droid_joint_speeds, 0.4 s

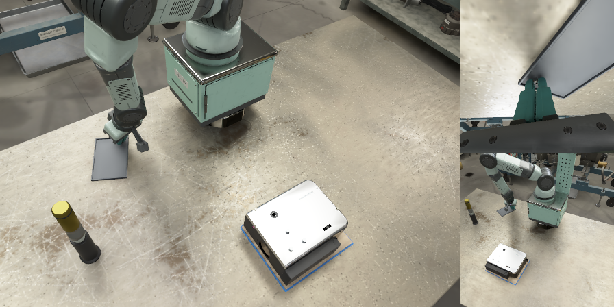R joints 60 59 -17 137 37 -16 58, -23 -335 20, -39 -12 -91, 29 -96 0, 6. Camera 662 -489 829, -46 40 -80, 57 82 8

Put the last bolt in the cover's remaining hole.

[-0.01, -0.02, -0.03, -0.01, 0.00, 0.03, -0.01, 1.00]
